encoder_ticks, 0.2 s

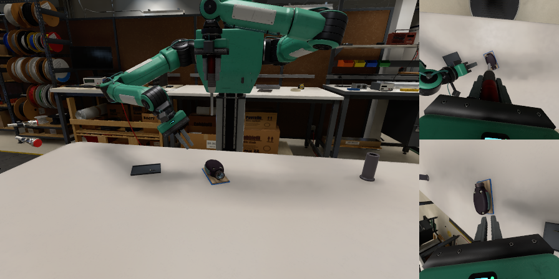R joints 55 44 -69 104 -91 68 22, 531 -109 879, -9 54 -83, 45 -72 -52, 10. L joints 96 15 -80 103 -81 100 82, 493 -27 1123, 0 0 -100, 11 99 0, 30. Torso joints 661. Base. Camera 1291 103 1170, -93 -16 -33, -17 99 0
2670,2549,1266,3235,1017,2822,2301,10,3145,2224,1134,3215,1122,3183,2984,30,661,0,0,2048

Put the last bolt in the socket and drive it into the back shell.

2691,2560,1248,3245,981,2864,2516,10,3146,2224,1134,3215,1122,3184,2984,0,661,0,0,2048
